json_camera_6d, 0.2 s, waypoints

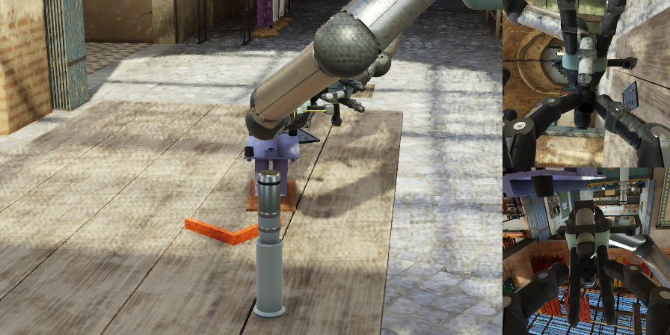R 140 -158 1788, -45 26 -85, 89 12 -44, 33, tips 0 -26 145, 23 103 129, 0 25 146, -23 102 130. L 131 -150 1770, 44 -26 86, 1 96 28, 12, tips 0 16 144, 23 -77 145, 0 -14 147, -23 -77 145. Camera 568, -1 -96 -29
{"right": {"position": [0.140, -0.158, 1.788], "rotation": [0.008, 0.957, 0.290, 0.892, 0.124, -0.435], "gripper": 0.033, "thumb": [0.000, -0.026, 0.145], "index": [0.023, 0.103, 0.129], "middle": [0.000, 0.025, 0.146], "ring": [-0.023, 0.102, 0.130]}, "left": {"position": [0.131, -0.150, 1.770], "rotation": [0.896, 0.120, -0.428, 0.008, 0.959, 0.285], "gripper": 0.012, "thumb": [0.000, 0.016, 0.144], "index": [0.023, -0.077, 0.145], "middle": [0.000, -0.014, 0.147], "ring": [-0.023, -0.077, 0.145]}}

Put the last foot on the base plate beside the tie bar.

{"right": {"position": [0.139, -0.158, 1.788], "rotation": [0.008, 0.957, 0.291, 0.892, 0.125, -0.435], "gripper": 0.051, "thumb": [0.000, -0.039, 0.149], "index": [0.023, 0.102, 0.129], "middle": [0.000, 0.038, 0.149], "ring": [-0.023, 0.101, 0.130]}, "left": {"position": [0.131, -0.150, 1.770], "rotation": [0.896, 0.120, -0.428, 0.008, 0.959, 0.284], "gripper": 0.000, "thumb": [0.000, 0.008, 0.140], "index": [0.023, -0.078, 0.145], "middle": [0.000, 0.000, 0.141], "ring": [-0.023, -0.078, 0.145]}}
